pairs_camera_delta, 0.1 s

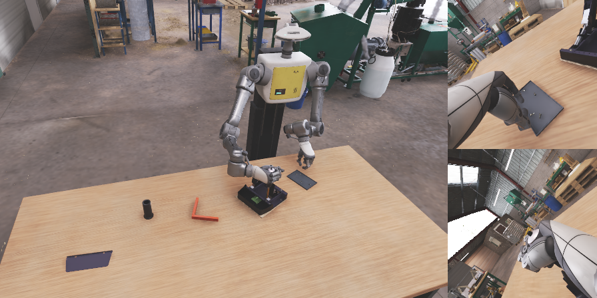R 286 100 1415, 94 -20 29, 35 54 -77, 0, tips 22 61 116, 21 38 76, 6 37 76, -10 34 69. L 455 102 1708, -11 82 56, -44 -55 72, 4, tips 17 -36 122, 18 -66 124, 7 -47 80, -11 -43 71. Base. Camera 1892, 4 -81 -58

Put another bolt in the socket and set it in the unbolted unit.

R: position x=+0 y=+0 z=+0 rotation rx=-0.2 ry=-0.2 rz=+0.3 thumb thumb_x=+1 thumb_y=+7 thumb_z=-4 index index_x=+0 index_y=+8 index_z=-15 middle middle_x=+1 middle_y=+9 middle_z=-12 ring ring_x=-1 ring_y=+11 ring_z=-11 | L: position x=+3 y=+6 z=+5 rotation rx=+0.0 ry=+2.3 rz=+1.6 grip=+1 thumb thumb_x=+0 thumb_y=+1 thumb_z=+0 index index_x=+0 index_y=+1 index_z=+0 middle middle_x=+0 middle_y=+0 middle_z=+0 ring ring_x=+0 ring_y=-1 ring_z=+0 | base forward=+0 left=+0 turn_left=+0.0
